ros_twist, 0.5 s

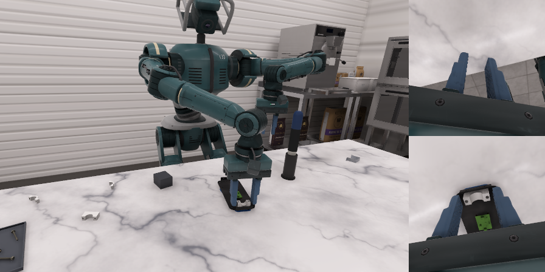R 615 -114 31, 0 0 -100, -23 -97 0, 44. L 381 139 131, 0 1 -100, -51 -86 -1, 25. Base. Camera 1050 -436 373, -86 40 -31, 41 91 4

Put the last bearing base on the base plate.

right_twist: {linear: {x: 0.000, y: -0.002, z: 0.073}, angular: {x: 0.00, y: 0.00, z: 0.00}}
right_gripper: {position: 0.044}
left_twist: {linear: {x: 0.000, y: 0.000, z: 0.000}, angular: {x: 0.00, y: 0.00, z: 0.00}}
left_gripper: {position: 0.025}
cmd_vel: {linear: {x: 0.000, y: 0.000}, angular: {z: 0.000}}
